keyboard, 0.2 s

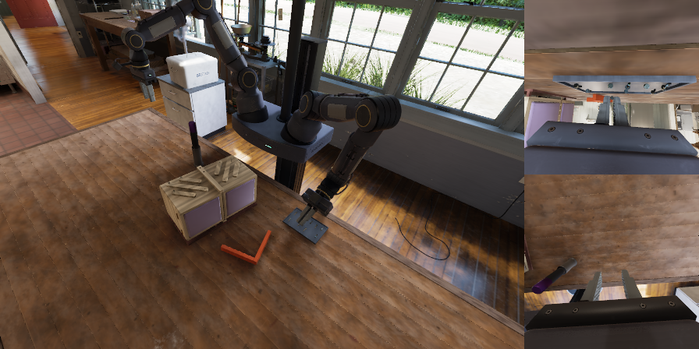R -472 433 992, 0 100 0, -76 0 65, 36. L 177 695 546, -63 51 -58, 66 -4 -75, 6. Base. Camera 725, 3 65 76, 100 -5 0

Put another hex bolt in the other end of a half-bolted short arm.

L> a20 r26 s1 k5 e5 l8 x6
